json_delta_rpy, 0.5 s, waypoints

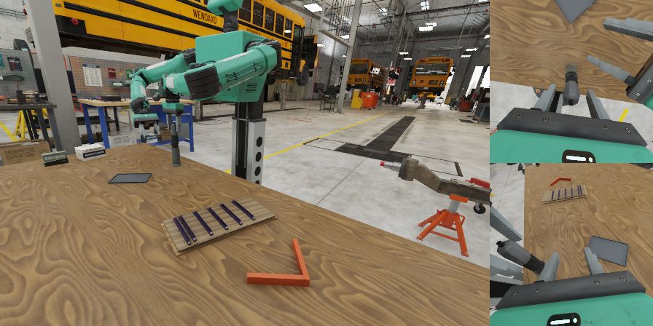R 438 -135 925, 17 80 -57, 98 -21 0, 51. L 343 -97 952, 1 0 -100, 0 -100 0, 62. Base. Camera 947 840 1155, -74 -59 -33, -64 77 4

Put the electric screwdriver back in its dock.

{"right": {"position": {"x": 0.1, "y": 0.0, "z": 0.0}}, "left": {"position": {"x": -0.3, "y": 0.9, "z": 86.0}, "rotation": {"roll": 0.1, "pitch": 0.1, "yaw": 0.0}}, "base": {"forward": 0.0, "left": -0.1, "turn_left": 0.0}}
